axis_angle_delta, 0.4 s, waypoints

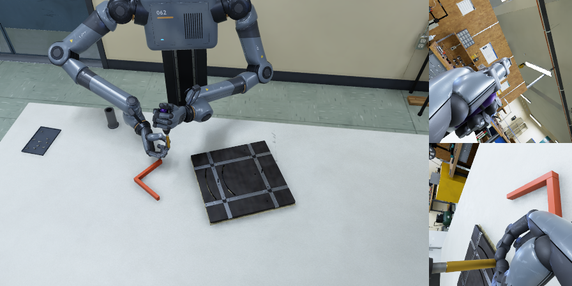R 492 -64 90, 37 93 6, 78 -27 -57, 0, tips 17 39 107, 24 50 109, 6 44 68, -13 42 61. L 479 -119 273, -6 -96 26, -98 0 -21, 0, tips 70 -94 79, 25 -47 84, 6 -37 73, -13 -38 73. Base. Camera 1411 43 1087, -69 5 -73, 7 100 0

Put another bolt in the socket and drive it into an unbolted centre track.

right position: 0.0 0.0 0.0; rotation: 0.00 0.01 -1.00 13.1; thumb: 0.2 0.4 -0.2; index: 0.0 -0.3 -0.2; middle: 0.0 0.0 0.0; ring: 0.0 0.0 0.0
left position: 0.0 0.0 0.0; rotation: 0.98 -0.17 0.11 0.3; thumb: -0.2 -0.2 0.0; index: 0.0 0.1 -0.2; middle: 0.0 -0.2 -0.3; ring: 0.0 -0.1 -0.3
base: 0.0 0.0 0.0
